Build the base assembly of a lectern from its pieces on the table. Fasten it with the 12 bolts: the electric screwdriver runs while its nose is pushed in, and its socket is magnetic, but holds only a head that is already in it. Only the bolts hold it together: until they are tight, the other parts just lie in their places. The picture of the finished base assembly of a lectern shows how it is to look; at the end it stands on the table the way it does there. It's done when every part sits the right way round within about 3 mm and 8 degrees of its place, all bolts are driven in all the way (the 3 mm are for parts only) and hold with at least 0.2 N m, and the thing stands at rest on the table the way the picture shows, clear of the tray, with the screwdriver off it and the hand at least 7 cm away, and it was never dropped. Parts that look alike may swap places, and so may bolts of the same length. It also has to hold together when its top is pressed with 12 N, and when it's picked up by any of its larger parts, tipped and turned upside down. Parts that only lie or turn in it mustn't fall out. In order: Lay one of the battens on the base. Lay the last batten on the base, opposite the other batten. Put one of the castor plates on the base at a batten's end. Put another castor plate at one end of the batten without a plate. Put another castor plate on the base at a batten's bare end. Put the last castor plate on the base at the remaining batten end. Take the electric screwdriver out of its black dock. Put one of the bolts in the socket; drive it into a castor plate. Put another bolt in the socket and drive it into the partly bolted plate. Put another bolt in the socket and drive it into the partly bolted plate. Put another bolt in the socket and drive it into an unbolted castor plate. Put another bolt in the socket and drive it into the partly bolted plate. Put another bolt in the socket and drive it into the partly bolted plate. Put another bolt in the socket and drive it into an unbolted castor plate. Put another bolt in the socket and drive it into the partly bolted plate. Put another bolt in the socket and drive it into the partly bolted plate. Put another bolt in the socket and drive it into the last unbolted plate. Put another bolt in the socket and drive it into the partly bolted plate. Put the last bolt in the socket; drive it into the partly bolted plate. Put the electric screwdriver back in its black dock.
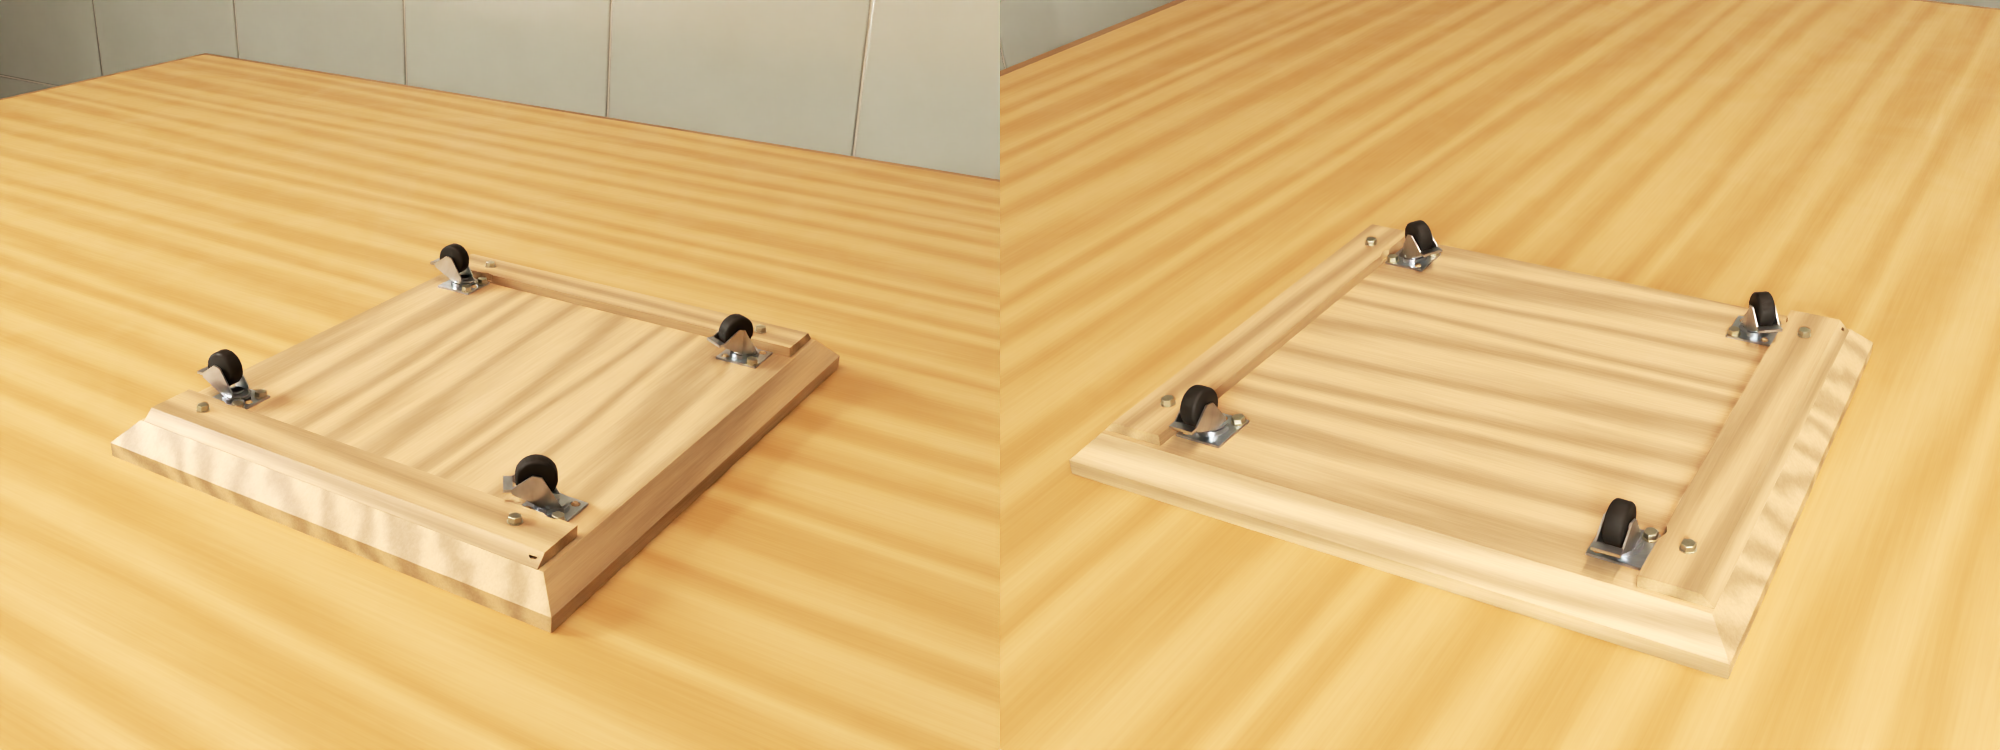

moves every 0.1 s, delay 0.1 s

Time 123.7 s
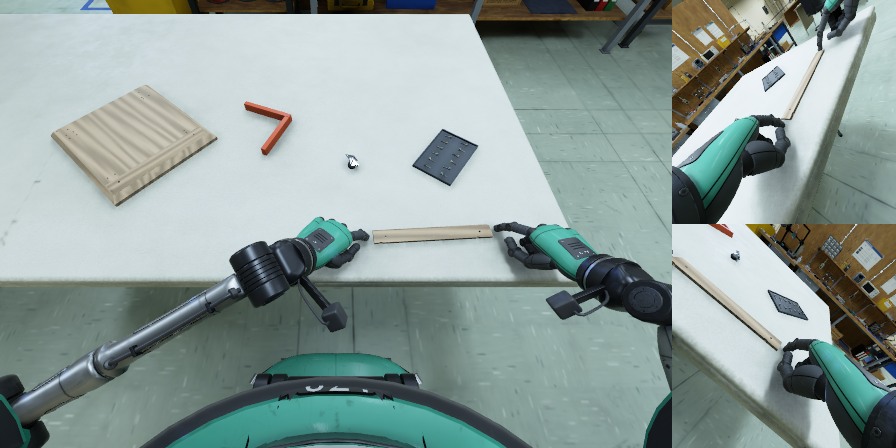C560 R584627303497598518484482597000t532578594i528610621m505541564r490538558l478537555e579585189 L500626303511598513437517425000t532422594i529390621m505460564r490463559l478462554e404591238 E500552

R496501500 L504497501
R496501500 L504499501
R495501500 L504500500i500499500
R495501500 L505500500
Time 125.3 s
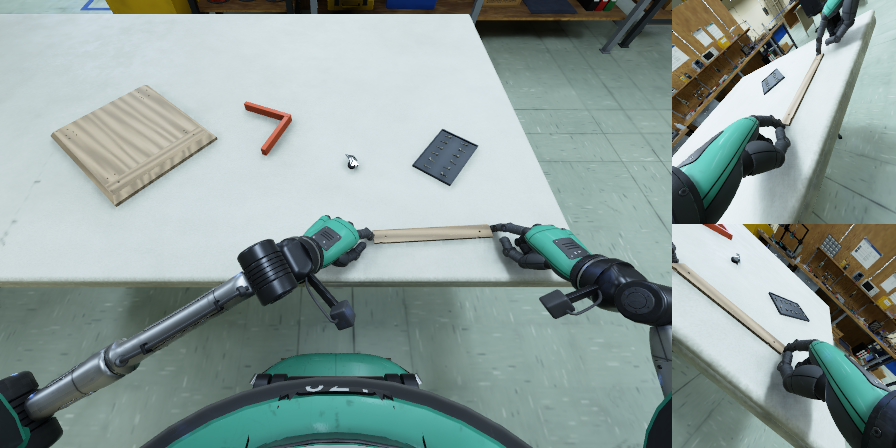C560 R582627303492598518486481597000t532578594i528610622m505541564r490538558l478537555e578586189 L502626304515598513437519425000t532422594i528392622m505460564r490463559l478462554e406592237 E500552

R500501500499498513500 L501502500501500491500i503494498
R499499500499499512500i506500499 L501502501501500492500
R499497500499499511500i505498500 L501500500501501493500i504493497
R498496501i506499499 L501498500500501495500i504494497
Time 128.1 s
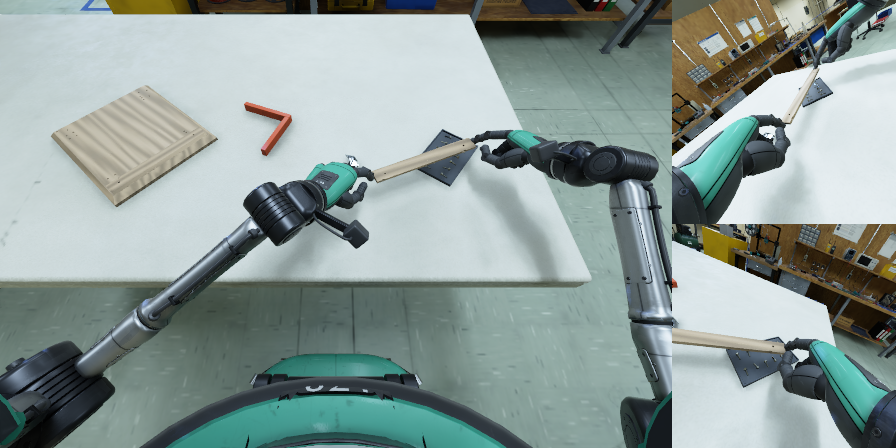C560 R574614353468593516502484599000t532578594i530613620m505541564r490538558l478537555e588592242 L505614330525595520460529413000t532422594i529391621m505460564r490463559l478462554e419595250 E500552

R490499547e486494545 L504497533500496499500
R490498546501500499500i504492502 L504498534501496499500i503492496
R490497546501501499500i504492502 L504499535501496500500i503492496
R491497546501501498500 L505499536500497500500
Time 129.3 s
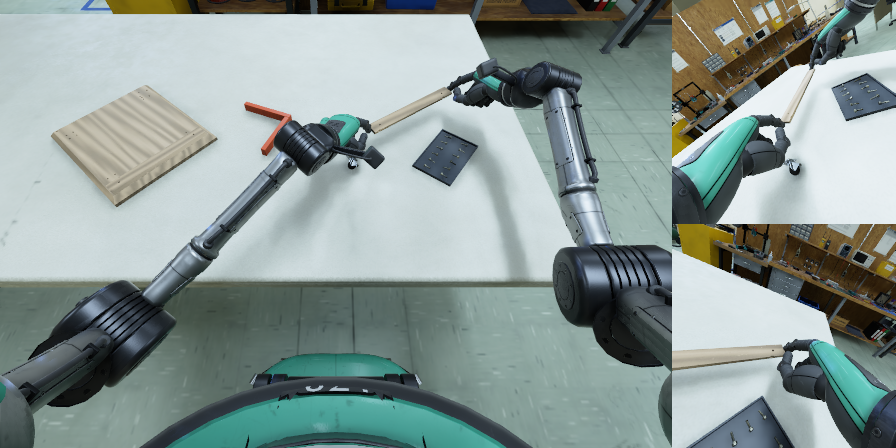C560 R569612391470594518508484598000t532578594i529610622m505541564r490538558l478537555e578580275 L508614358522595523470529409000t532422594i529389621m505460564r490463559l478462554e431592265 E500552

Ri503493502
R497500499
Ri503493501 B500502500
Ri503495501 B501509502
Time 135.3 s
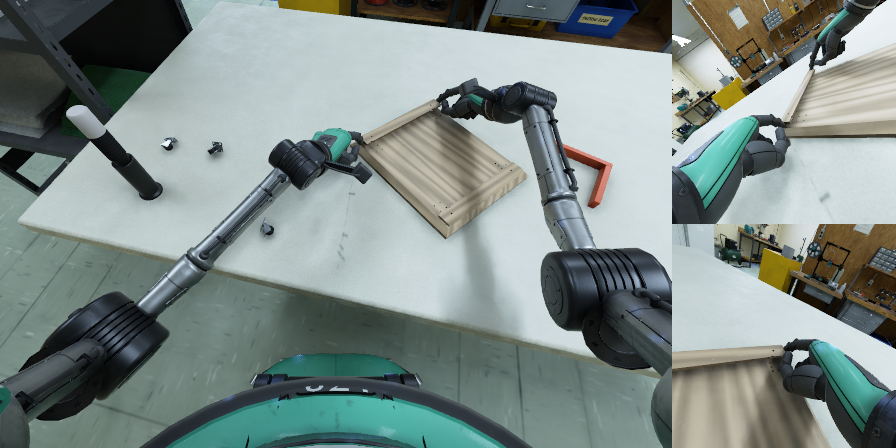C560 R565620391470594518508483598000t532578594i529610621m505541564r490538558l478537555e575582274 L504622358522595523471529409000t532422594i529390620m505460564r490463559l478462554e429593261 E500552

hold
Li503495498
Li503495498
hold
R498500499i503495502
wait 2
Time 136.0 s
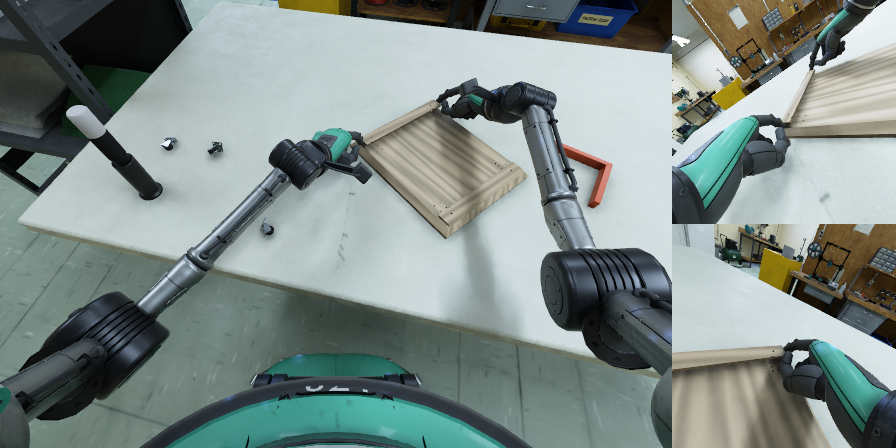C560 R565621391470594518507483598000t532578594i529609622m505541564r490538558l478537555e575582274 L504622358522595523471529409000t532422594i529391621m505460564r490463559l478462554e429593261 E500552

Ri503496501 Li502495498
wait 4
Li502495499
Ri502495501 L501499500
R497500500 L500499500i503493498
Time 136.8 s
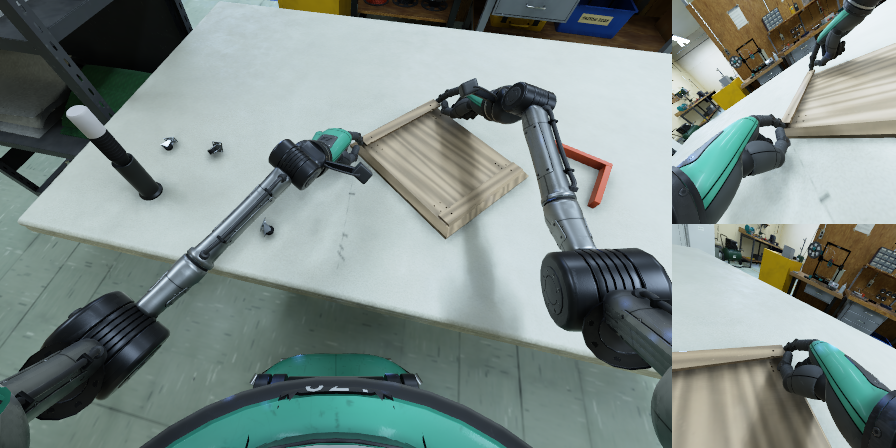C560 R565621391470594518507483598000t532578594i529610621m505541564r490538558l478537555e575582274 L504622358522595523471529409000t532422594i528391622m505460564r490463559l478462554e429593261 E500552

R497500501 L500499499
R497501501 L500500499i503492497
R497502500 L500501499
R498503500 L500501500i503495497
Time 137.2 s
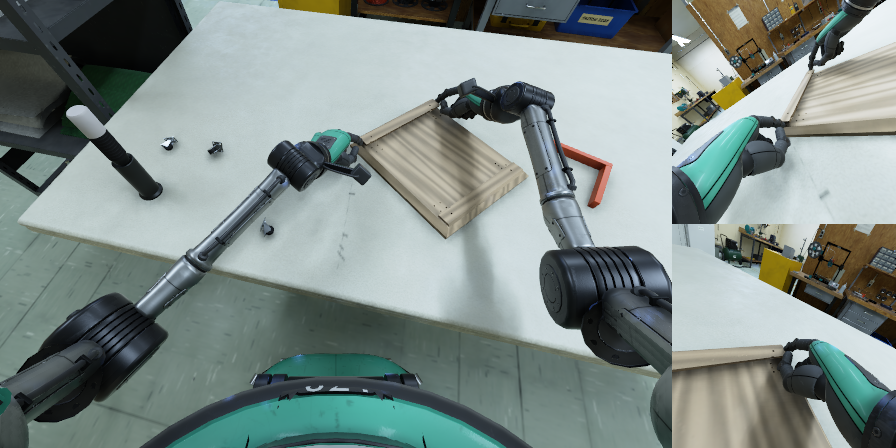C560 R565621391470594518507483598000t532578594i529609621m505541564r490538558l478537555e574582275 L503623357522595523471529409000t532422594i529388622m505460564r490463559l478462554e429594261 E500552

R499502499 L501501500i503495497
R499501499 Li502496497
R499501499500500500500 Li502494497
Li502495497
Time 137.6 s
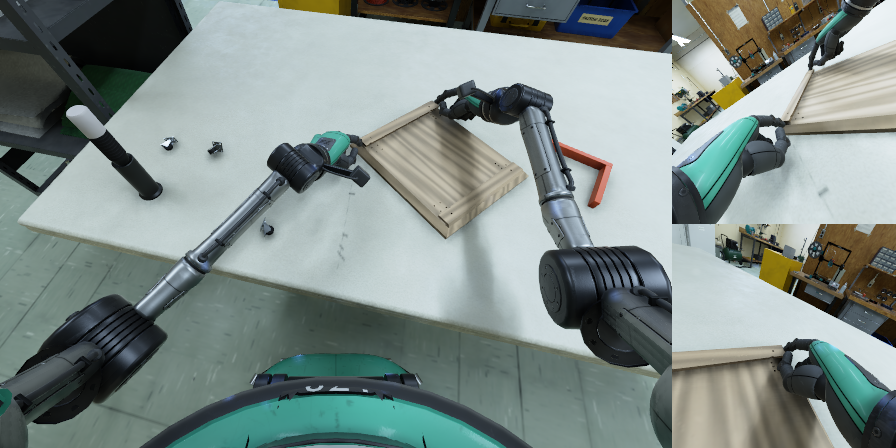C560 R565622391470594518508483598000t532578594i529609621m505541564r490538558l478537555e574582275 L503623357522595523471529409000t532422594i529388621m505460564r490463559l478462554e429594261 E500552

Li502497498
hold
Li502498499
hold
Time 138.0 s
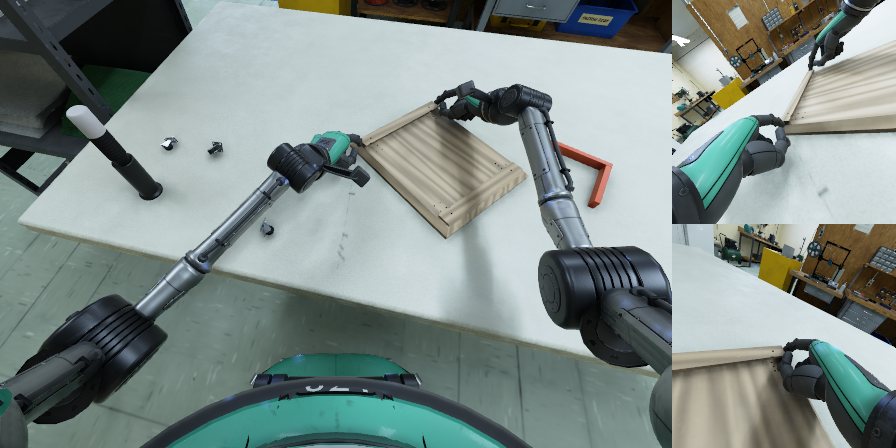C560 R564622391470594518508484598000t532578594i529608622m505541564r490538558l478537555e574582275 L503623357522595523470529409000t532422594i529389621m505460564r490463559l478462554e429594261 E500552

Li501498499
Ri501497501 Li501498499
hold
R500499500i501498501 Li501498499
hold
Ri501499501 Li501498500
L500499501i501499500
Ri501499501 Li501498500
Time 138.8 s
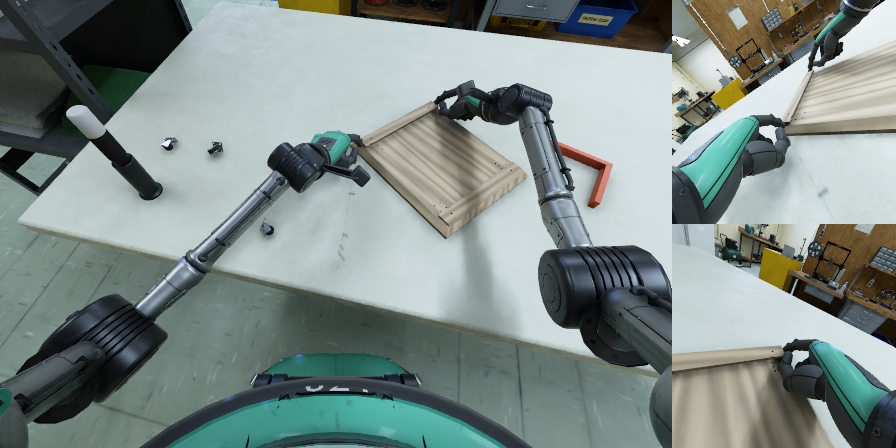C560 R565622391470594518507484598000t532578594i529609622m505541564r490538558l478537555e574582275 L504623357523595523470529409000t532422594i529390621m505460564r490463559l478462554e429594261 E500552

Ri501499500
Ri501500500
hold
Ri500499500 Li500497498
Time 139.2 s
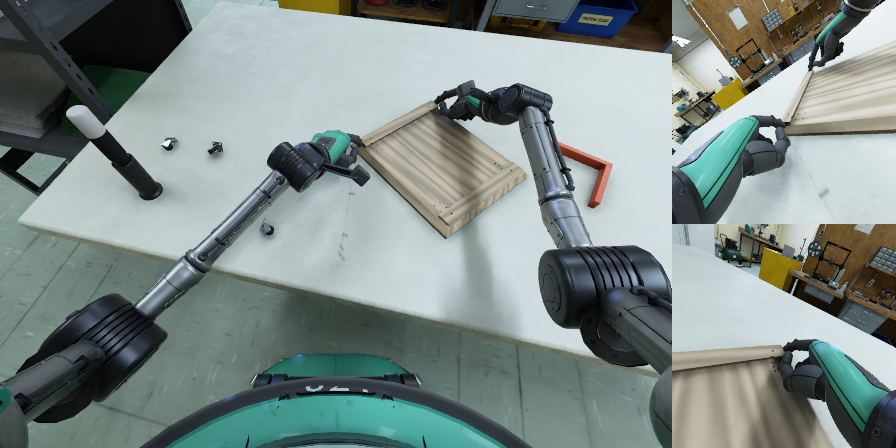C560 R565622391470594518507484598000t532578594i530611621m505541564r490538558l478537555e574582275 L503623357523595523470529409000t532422594i529390622m505460564r490463559l478462554e429594261 E500552

Li500496498
Li500497499
Li501498499
L501500500
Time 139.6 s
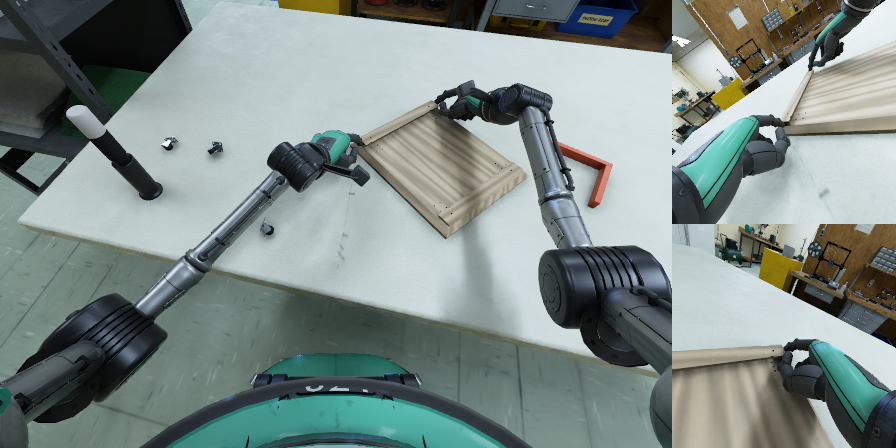C560 R565622391470594518507484598000t532578594i529610621m505541564r490538558l478537555e574582275 L503623357523595523470529409000t532422594i528389621m505460564r490463559l478462554e429593261 E500552

R500500500 Li501499499
R500500501 Li501499500
L499500499
R501499500 L498501499
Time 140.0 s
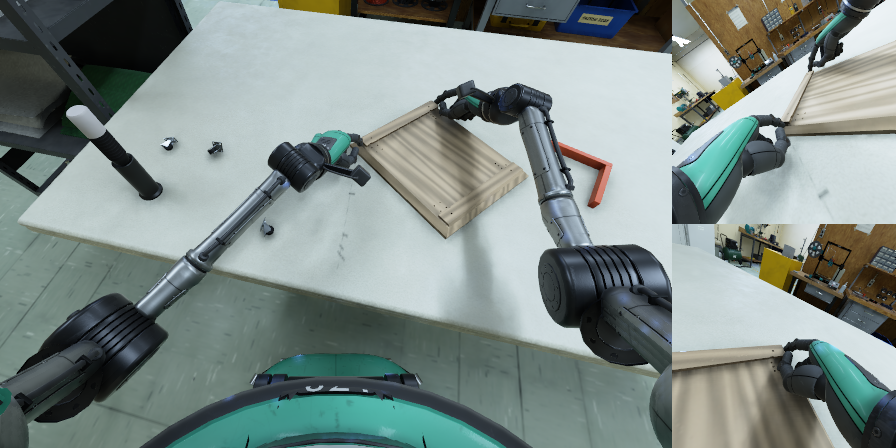C560 R565622392470594518507484598000t532578594i529610621m505541564r490538558l478537555e574581275 L504623357523595523470529409000t532422594i529389621m505460564r490463559l478462554e429594261 E500552

R502499500500501500500i500498501 L498501499i501500500
Li500500499
R501500501i500501500 L499500499i499501500
R501500501 L498500499
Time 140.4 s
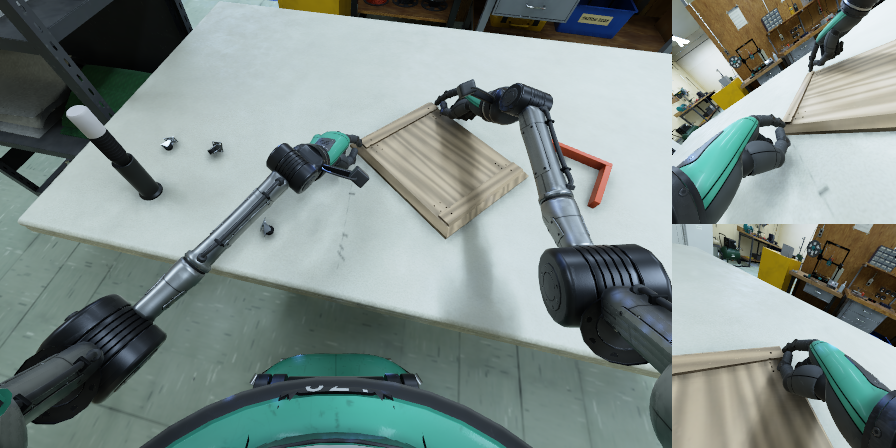C560 R565622392470594518508484598000t532578594i529609622m505541564r490538558l478537555e574581275 L503624357523595523470529409000t532422594i529389621m505460564r490463559l478462554e428594260 E500552

R501499501 L498500498
R502499501 L498500498
R503500501 L498500498
R503500502 L497500498
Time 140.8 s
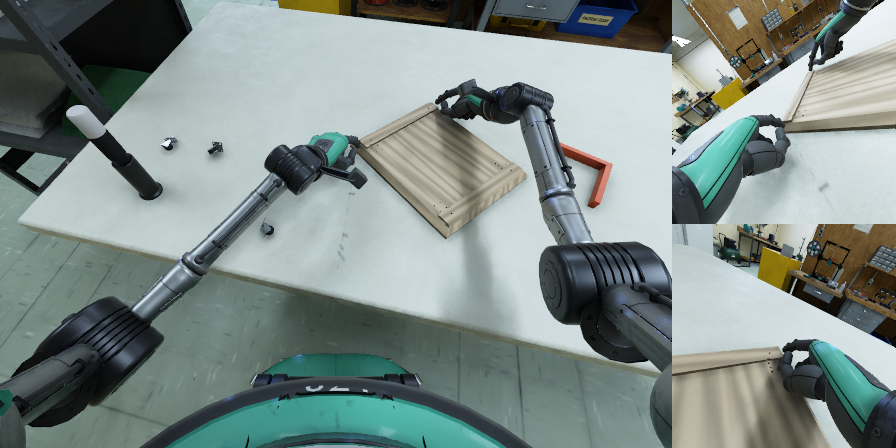C560 R566622392470594518508484598000t532578594i529610622m505541564r490538558l478537555e574581276 L502624356523595523470529409000t532422594i529390621m505460564r490463559l478462554e428594260 E500552

R503498502 L497499497
R503496502 L497497497
R503493502499500498500 L497493498499500501500
R501486501499499494500 L497487500499500502500
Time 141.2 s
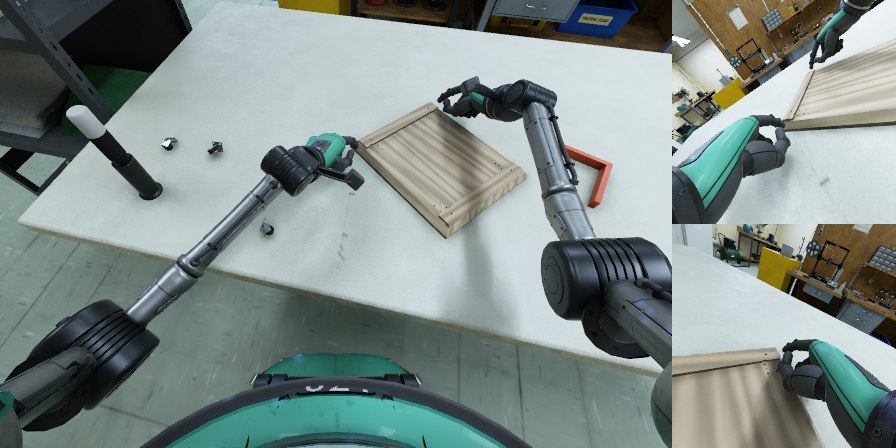C560 R567621393471594518508484598000t532578594i529610622m505541564r490538558l478537555e575579277 L501622355522595523470529409000t532422594i529390621m505460564r490463559l478462554e426594259 E500552

R499481500498498489500 L495481503498500506500
R499479499497498483500 L491474505495500512500
R500482500497498482500 L489473505494500514500
R500490500498499489500 L493484502
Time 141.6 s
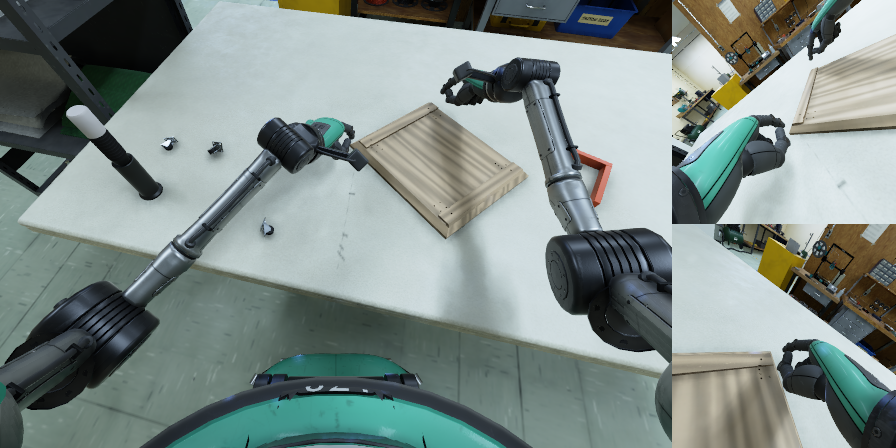C560 R568613393492599514502486599000t532578594i529610622m505541564r490538558l478537555e575577279 L497613357508598517467519408000t532422594i529390621m505460564r490463559l478462554e427590267 E500552

hold
L500500500
hold
hold
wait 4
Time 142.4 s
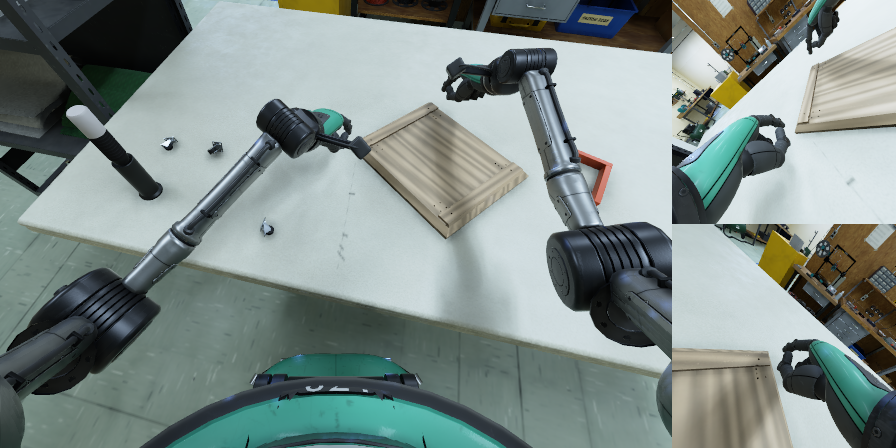C560 R568612393495599513502487599000t532578594i529610622m505541564r490538558l478537555e575577279 L496612357506598516466518407000t532422594i529390621m505460564r490463559l478462554e427589268 E500552

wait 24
R497502497500500499500 L503500500499500501500
R493505493499500498500 L508502501
R490509489498500497500 L514503502499500501500
R489511487498500496500 L521504503498500500500e513495511
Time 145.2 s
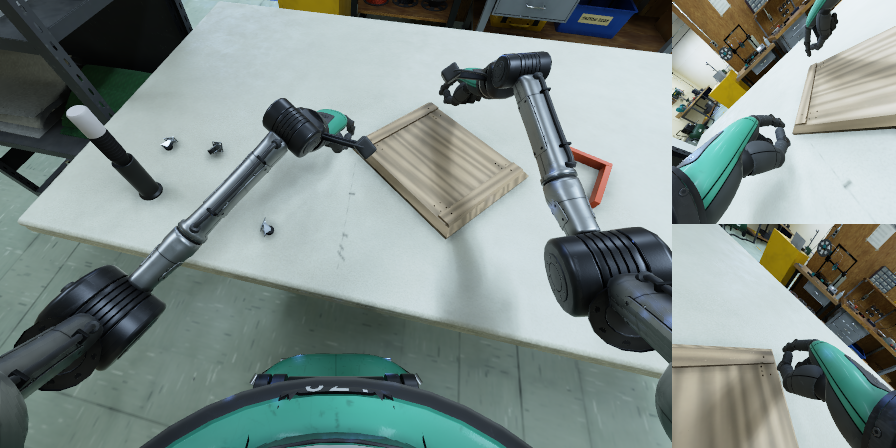C560 R566614391497599512501488599000t532578594i529610622m505541564r490538558l478537555e575579277 L500613357505599515466516407000t532422594i529390621m505460564r490463559l478462554e430589269 E500552

R491512489498500497500 L526505503498500500500e512491516
R496509494 L526506503498500501500
R499506498 L525506502498500501500
R500504500 L526507502498500501500
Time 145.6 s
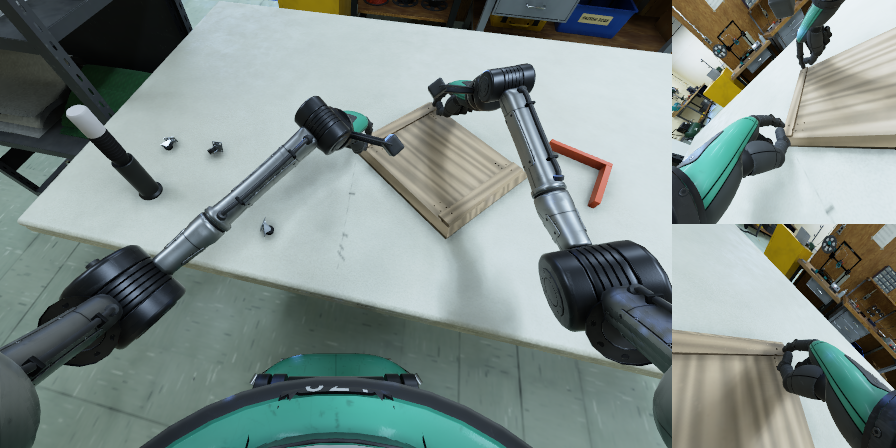C560 R563618387500599510501490599000t532578594i529610622m505541564r490538558l478537555e574582275 L511616358504599511466512407000t532422594i529390621m505460564r490463559l478462554e437586275 E500552

L522507502
Ri500501499 L514508501499500500500e510496505
L506507501
R499500500i499500500 L501506500
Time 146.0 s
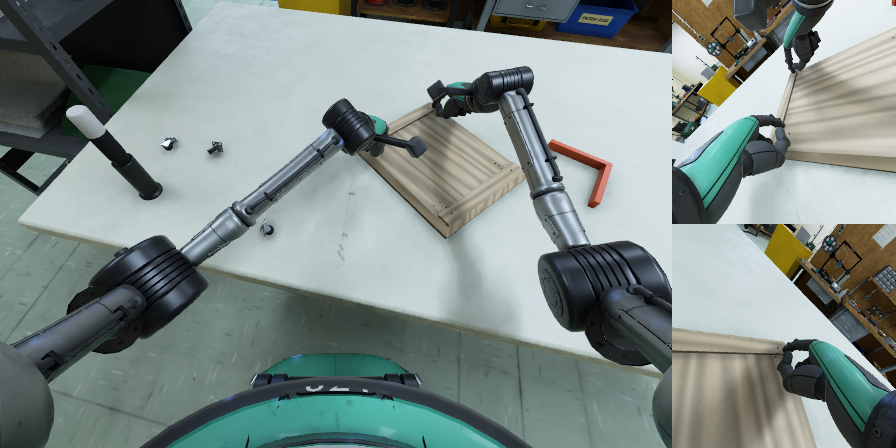C560 R563619387500599510501490599000t532578594i529610621m505541564r490538558l478537555e574582275 L517619359503599510466510406000t532422594i529390621m505460564r490463559l478462554e443584277 E500552

L500504499
L499502500
Ri500499500 L499500501
L498499502
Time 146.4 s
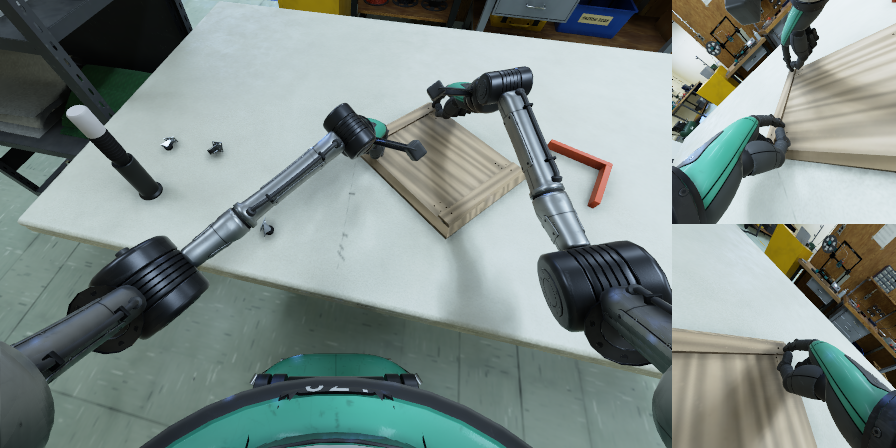C560 R563619388500599510501490599000t532578594i528610621m505541564r490538558l478537555e574582275 L517620359504599510466510406000t532422594i529390621m505460564r490463559l478462554e443585276 E500552

L498499502
L498500502
L498500502
hold
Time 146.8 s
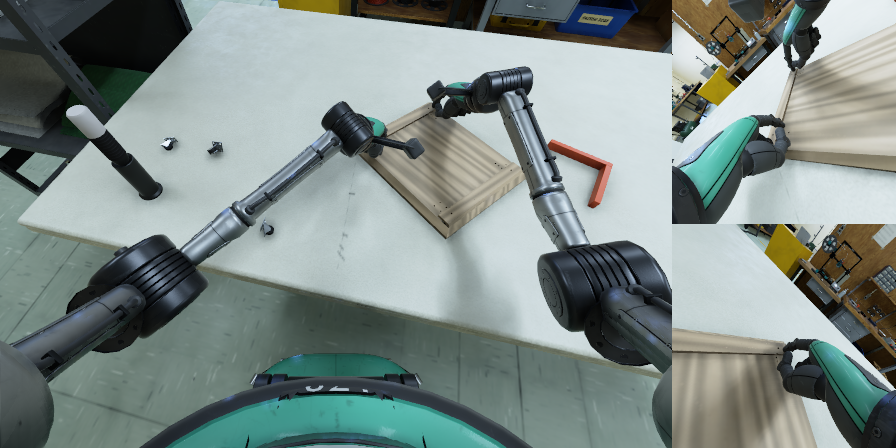C560 R563619388500599510501490599000t532578594i528610621m505541564r490538558l478537555e574582275 L516620360504599510466510407000t532422594i529390621m505460564r490463559l478462554e442584277 E500552

L499500501
L499500501i499500500
L499499500
L500498499
L500496498
L498493499
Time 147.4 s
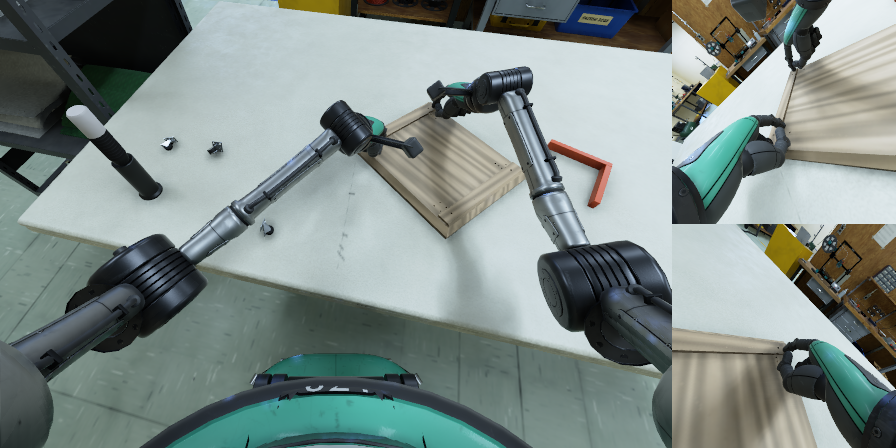C560 R563619387500600510501490599000t532578594i529610621m505541564r490538558l478537555e574582275 L516620360504599510466510407000t532422594i529391621m505460564r490463559l478462554e442584277 E500552

L492492500
L485495501
L480498501
L479499502
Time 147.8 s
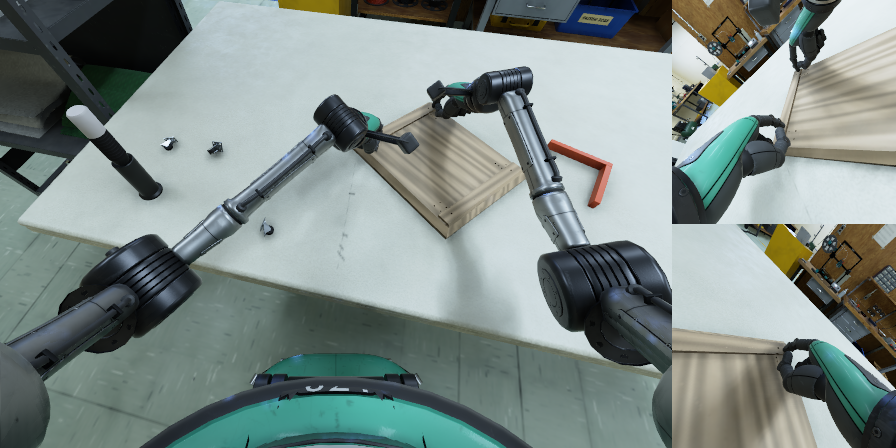C560 R563619387500600510501490599000t532578594i529610621m505541564r490538558l478537555e574582275 L511617360504599510466510406000t532422594i528390621m505460564r490463559l478462554e438585276 E500552

R500498499 L484500501
R501496499 L492502501
R501496499
R501498500
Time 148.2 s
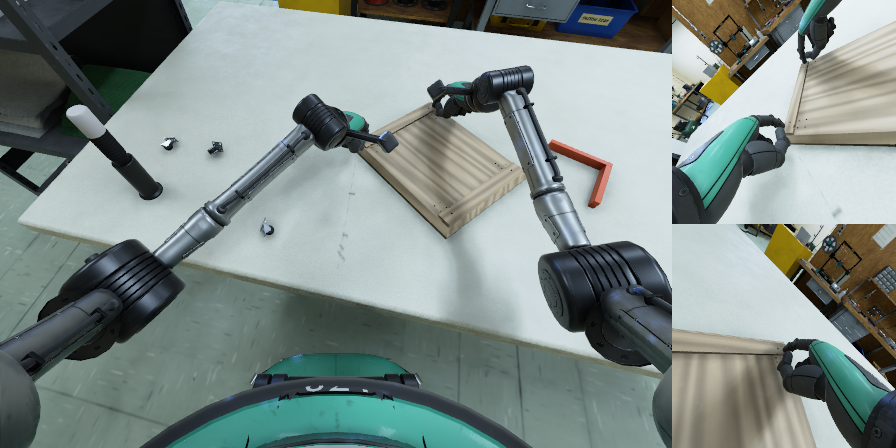C560 R563618387500599510501490599000t532578594i529610621m505541564r490538558l478537555e575582275 L506618361504599510466510407000t532422594i528390621m505460564r490463559l478462554e435585275 E500552

hold
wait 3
L500500499
R500501500 L500501499
R500502500 L499502500
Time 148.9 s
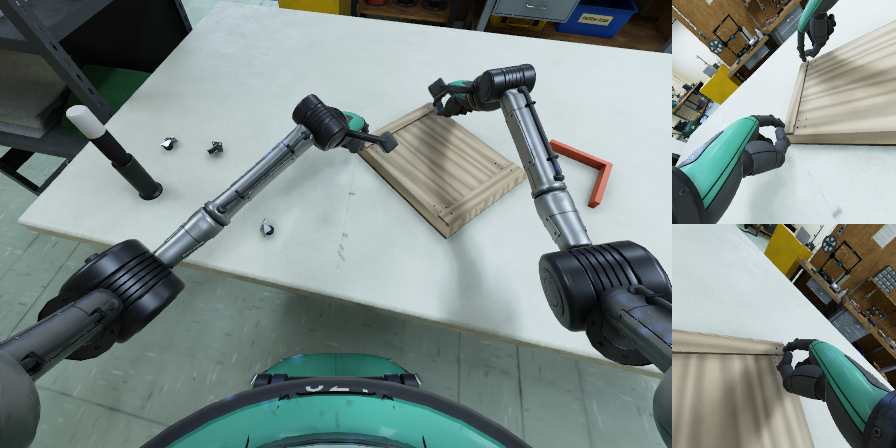C560 R564618387500600510501490599000t532578594i529610621m505541564r490538558l478537555e574581275 L506618361504599510466510407000t532422594i528390621m505460564r490463559l478462554e435585275 E500552

R500502499 L500503500
R499502499 L500503500
R499502500 L499502500
R498501500 L498501500
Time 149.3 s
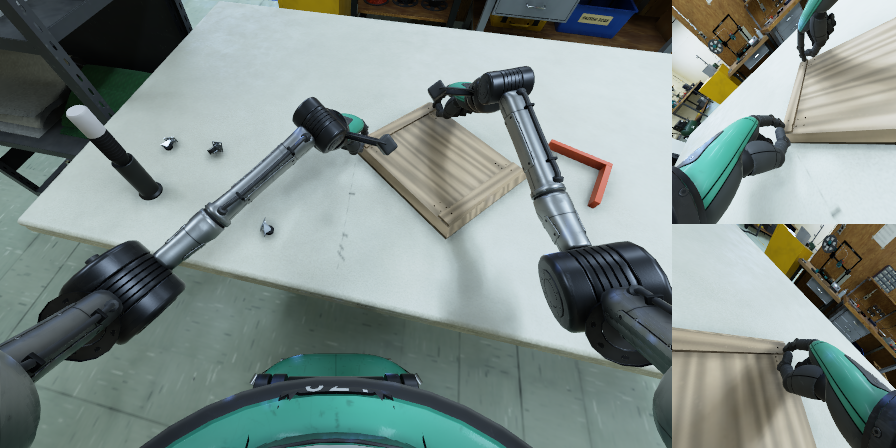C560 R563619387500600510501490599000t532578594i528610621m505541564r490538558l478537555e574582275 L506619361504599510466510407000t532422594i528390621m505460564r490463559l478462554e435585275 E500552

R499501499 L499501498
R501501498 L501501497i501500500
R503501499 L503501499
R503501500 L503501501
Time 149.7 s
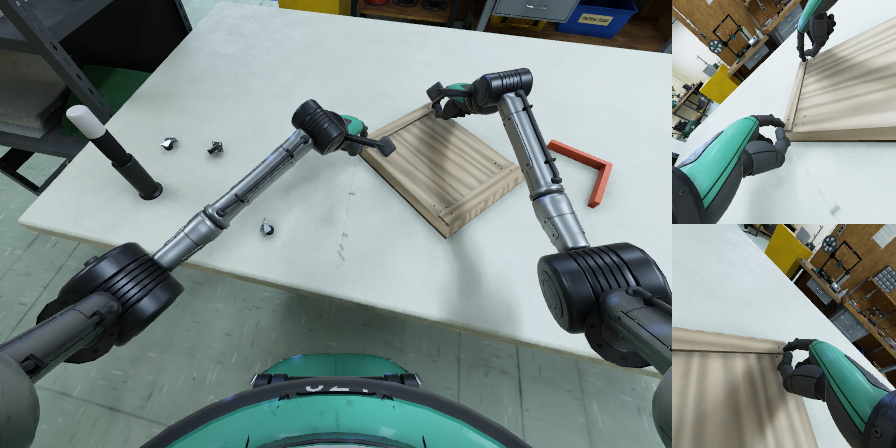C560 R564619387500599510501490599000t532578594i529610621m505541564r490538558l478537555e575582274 L506619360504599510466510407000t532422594i529389621m505460564r490463559l478462554e435586275 E500552

R501500503 L501500503i500501501
R499500503 L498500503
R498501501 L498501501
R499501499 L499501499
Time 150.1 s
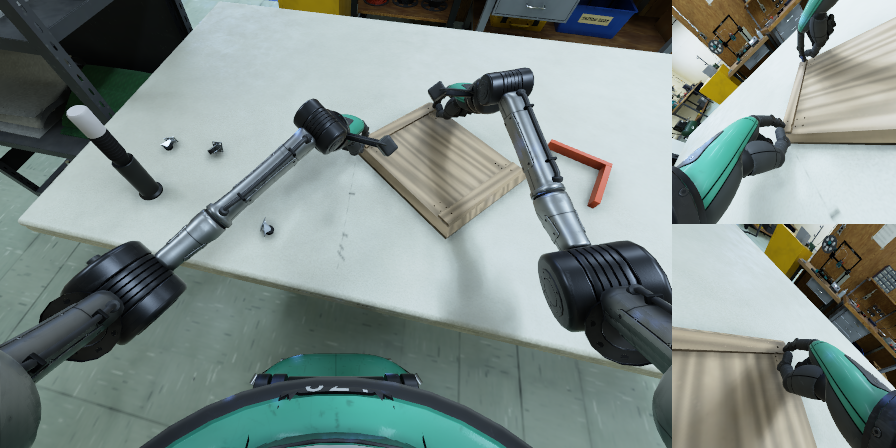C560 R564619388500599510501490599000t532578594i528610621m505541564r490538558l478537555e574582275 L506619361504599510466511407000t532422594i529390621m505460564r490463559l478462554e435585275 E500552

Li499500500
Li500501500
hold
Ri501499501 Li500501500
Re496502499 Li500502500e514509490
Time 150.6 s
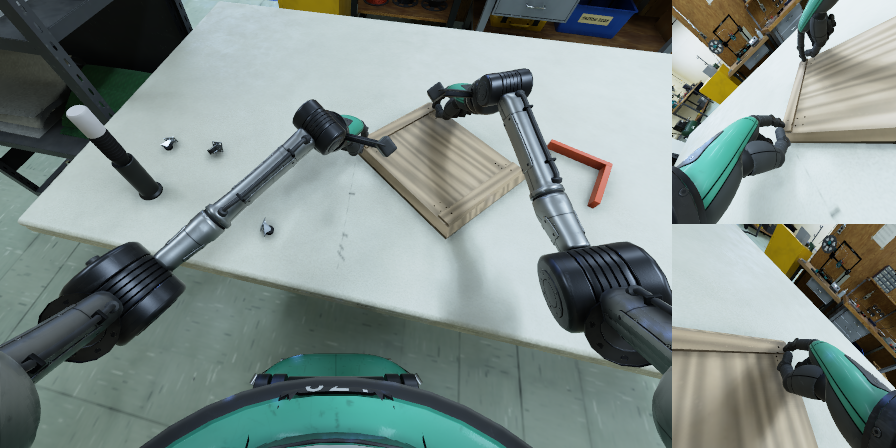C560 R564620387500599510501490599000t532578594i529611621m505541564r490538558l478537555e574582275 L506620361504599510466511407000t532422594i529389621m505460564r490463559l478462554e435586275 E500552

hold
R500498500 L499497499i500502501
R501493500 L497490499i500503501e490494507
R506486507501499501500 L486484495503500499500i500501501
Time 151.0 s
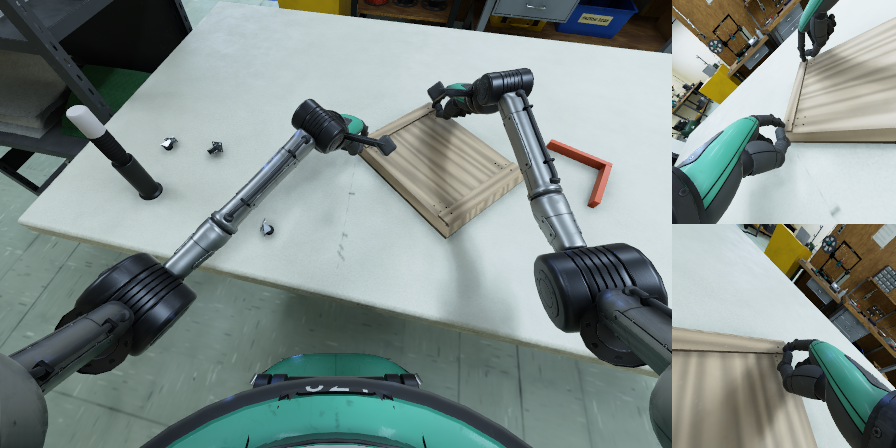C560 R564618387500599510501490599000t532578594i529610622m505541564r490538558l478537555e573582275 L505618361504599510466510407000t532422594i529391621m505460564r490463559l478462554e436587273 E500552

R514480517503500505500 L470479488506500498500e463502488
R514482516503500505500i499500500 L471484486505501498500i500499500
R507491508 L485492493
R502498502 L497498499500500500500
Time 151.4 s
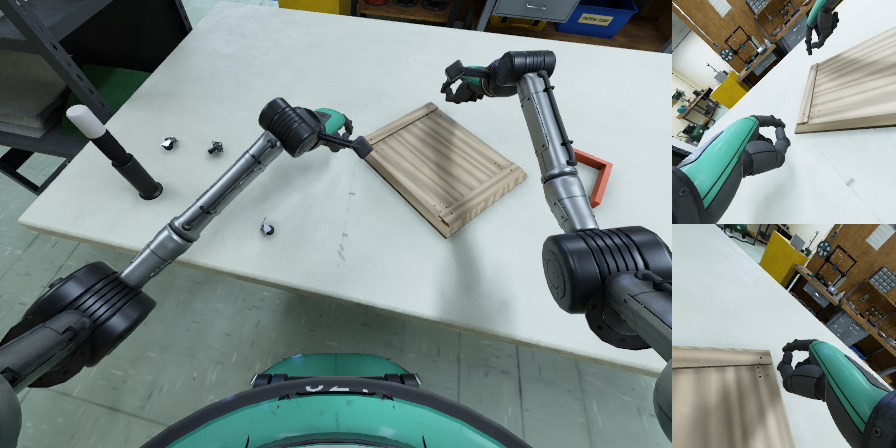C560 R568612393495599513501487599000t532578594i529610622m505541564r490538558l478537555e575578279 L496611357506598516466518408000t532422594i529391622m505460564r490463559l478462554e425588269 E500552

hold
hold
hold
hold
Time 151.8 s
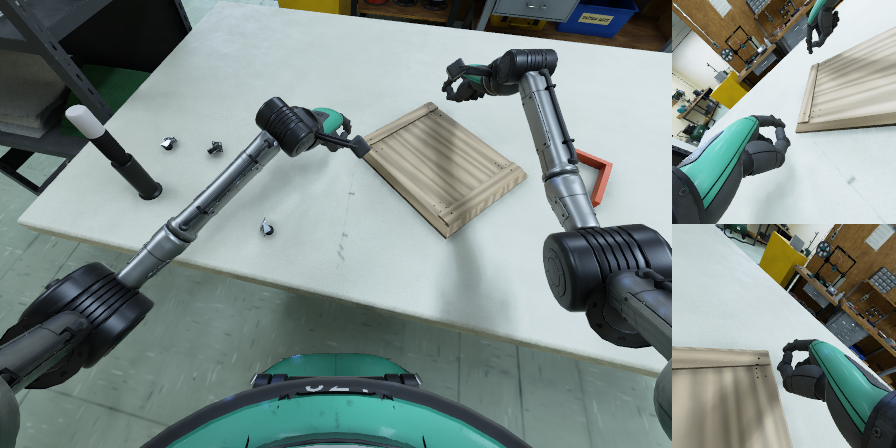C560 R568612393495599513501487599000t532578594i528610622m505541564r490538558l478537555e575578279 L496611357506599516466517408000t532422594i529391622m505460564r490463559l478462554e425588269 E500552

hold
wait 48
R500498500 L498499500
R500491499 L490495500
R499482498 L480490500499501500500
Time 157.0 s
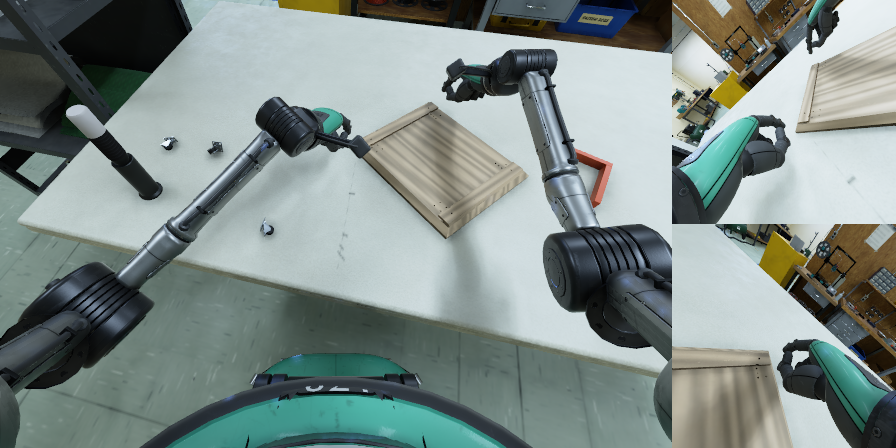C560 R568612393495599513501487599000t532578594i528610622m505541564r490538558l478537555e575578279 L495611357506599516466517408000t532422594i529391622m505460564r490463559l478462554e424588269 E500552

R498473490499497500500 L469484500498502501500
R498467481499493499500 L460479501498502501500
R499468473499490499500 L455478501497503501500
R499471468498488499500 L454479500497503501500
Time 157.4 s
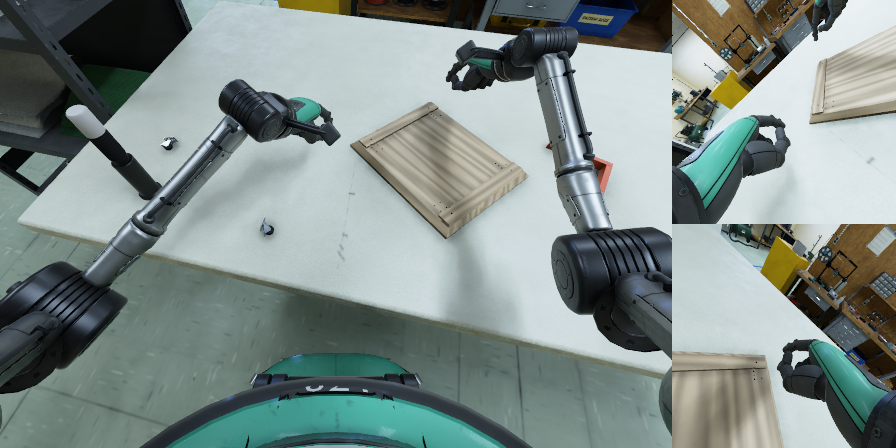C560 R567600387495599513494487599000t532578594i528610622m505541564r490538558l478537555e579578276 L481604357505599514463515408000t532422594i529391622m505460564r490463559l478462554e413584268 E500552

R499474467497487499500 L455479499497502501500
R499475467497486498500 L455478499497502501500
R500474466498486498500 L455477500497503501500
R500475465498487499500 L454478500498503501500
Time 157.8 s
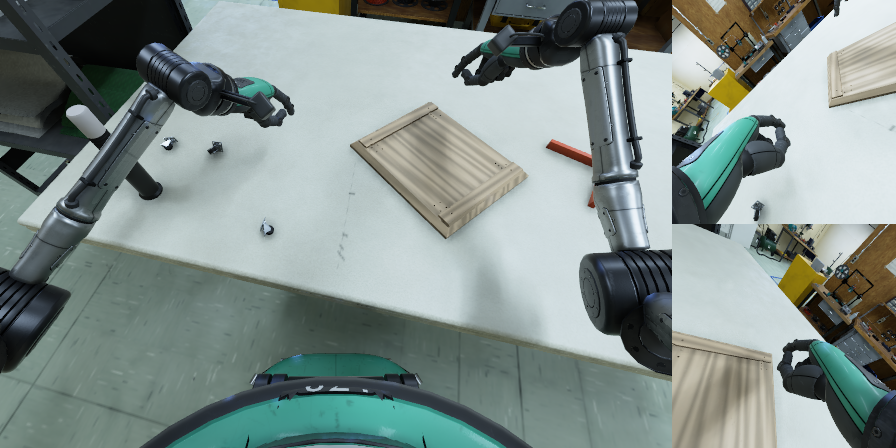C560 R567589373496600509475490596000t532578594i528610622m505541564r490538558l478537555e587579270 L461595357504599509460510409000t532422594i529391622m505460564r490463559l478462554e401577265 E500552

R499476466497487499500 L454478499498503502500
R499476467497486498500 L455479498497502502500
R498475467497486499500 L456477499497502501500
R498476466497487499500 L456477499497502501500
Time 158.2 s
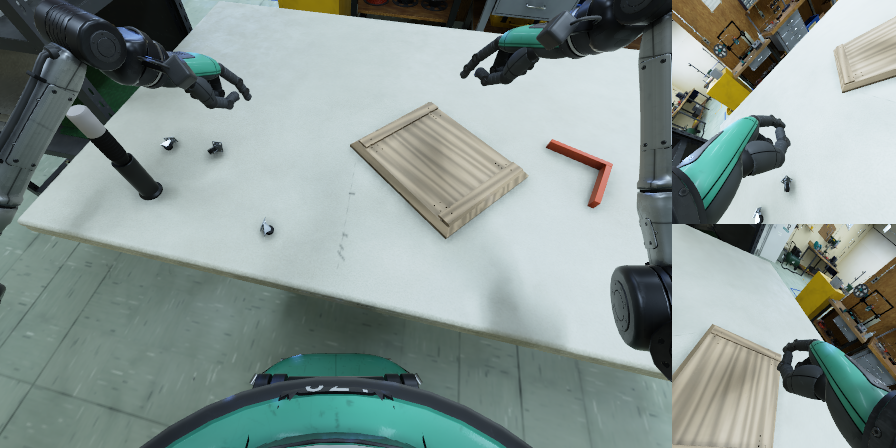C560 R567578359497600506457493590000t532578594i528610622m505541564r490538558l478537555e593578266 L441585356502600506456507411000t532422594i529391622m505460564r490463559l478462554e392570263 E500552

R498476465497487499500 L456476499497503501500
R498476465498487498500 L456476499497503501500
R498475465498487498500e518487494 L456477498498502501500
R498476467497487499500e525481492 L456479498498502501500
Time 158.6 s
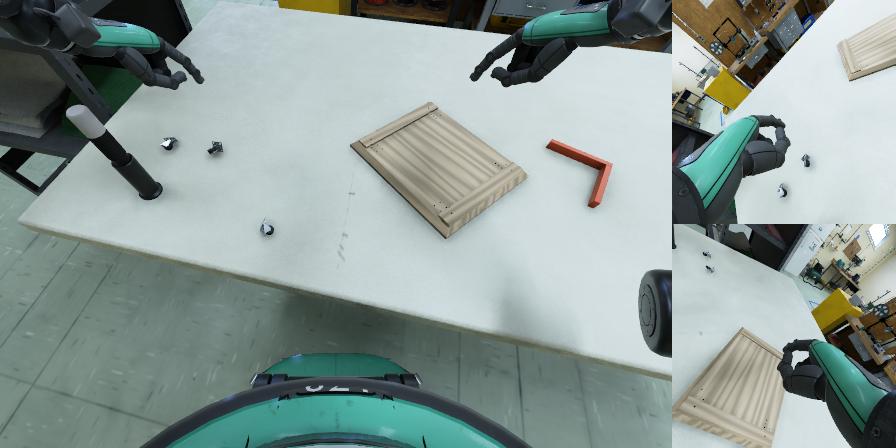C560 R566568344499600503441497581000t532578594i528610622m505541564r490538558l478537555e598575264 L422575356501600502452503412000t532422594i529391622m505460564r490463559l478462554e386563262 E500552

R499480473497489499500e524479492 L464483498498502501500
R499486480498492499500e519483493 L475487499498502501500
R500492490 L487493500
R500498497
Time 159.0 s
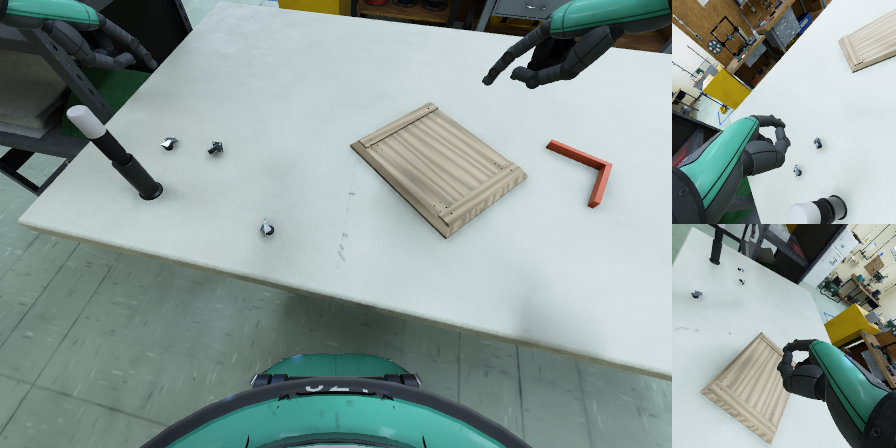C560 R565560333501600501430500571000t532578594i528610622m505541564r490538558l478537555e606568261 L408568355500600500449500414000t532422594i529391622m505460564r490463559l478462554e384558262 E500552

R500499500
hold
hold
hold
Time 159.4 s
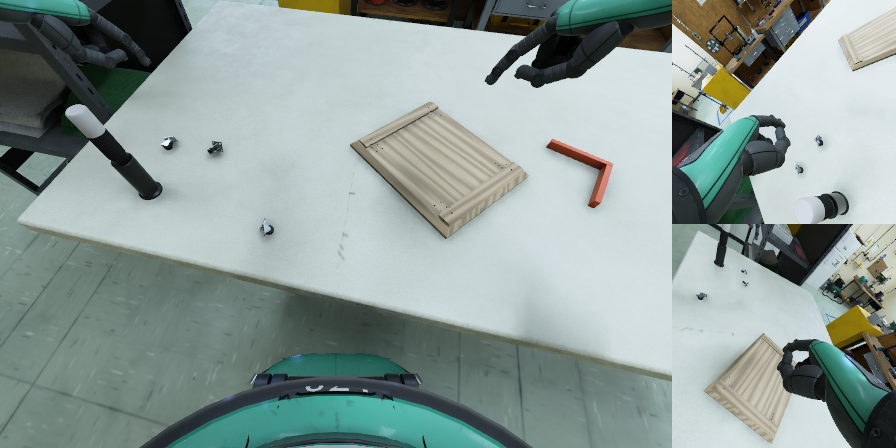C560 R565560333501600500430500571000t532578594i528610622m505541564r490538558l478537555e606568261 L408568355500600500450500414000t532422594i529391622m505460564r490463559l478462554e384558262 E500552

B499499498
B494494489
B485485475
L503497497 B476477461
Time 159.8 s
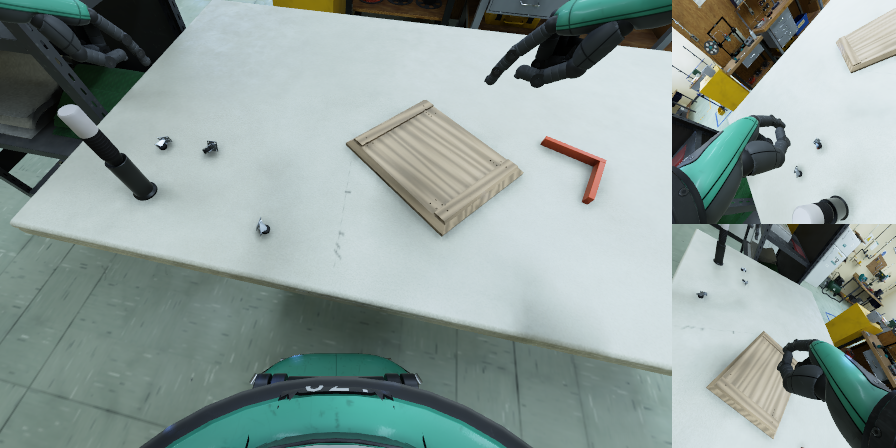C561 R566560333501600500430501571000t532578594i528610622m505541564r490538558l478537555e608568259 L408569355501600499450500414000t532422594i529391622m505460564r490463559l478462554e386558261 E500552

B470472452
B468470449
B469472451
B475477458
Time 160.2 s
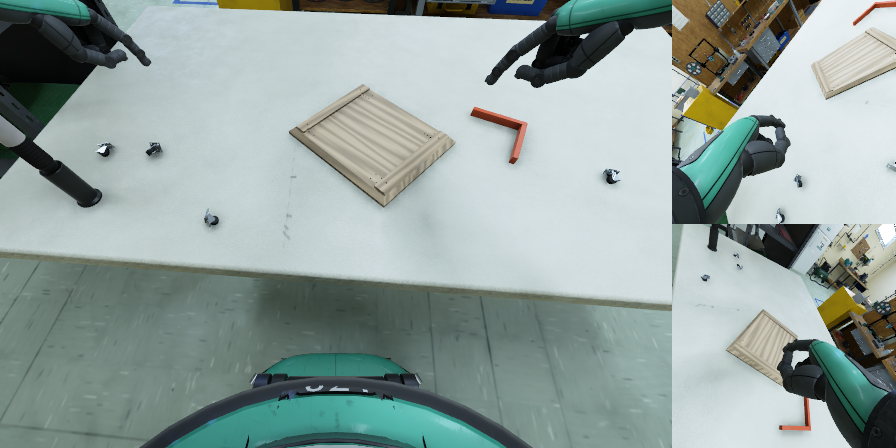C560 R565560333500600500430500571000t532578594i528610622m505541564r490538558l478537555e605568261 L408568355500600500450500414000t532422594i529391622m505460564r490463559l478462554e383558263 E500552

B483483470
B492492486
hold
hold
